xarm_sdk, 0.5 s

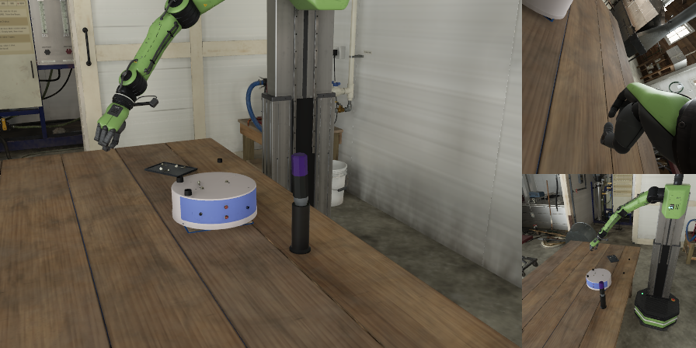R 109 -729 106, -17 -28 -95, 85 -52 -1, 4, tips 17 33 106, 18 61 108, 6 43 74, -10 41 66. Base. Camera 1667 -823 508, -89 33 -31, 35 94 -1
arm.set_servo_cartesian([109.1, -728.6, 106.2, -179.6, 19.0, 58.8])
arm.set_gripper_position(37)
arm.move_thumb(17.4, 33.1, 106.2)
arm.move_index(18.3, 61.3, 108.0)
arm.move_middle(6.4, 43.5, 74.4)
arm.move_ring(-9.8, 40.5, 65.9)
base.move(0.0, 0.0, 0.0)

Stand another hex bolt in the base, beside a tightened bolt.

arm.set_servo_cartesian([75.8, -735.9, 103.3, -179.4, 18.7, 56.0])
arm.set_gripper_position(40)
arm.move_thumb(17.4, 32.3, 106.3)
arm.move_index(18.3, 61.1, 108.0)
arm.move_middle(6.4, 43.5, 74.6)
arm.move_ring(-9.8, 40.5, 66.0)
base.move(0.1, 0.0, -13.0)
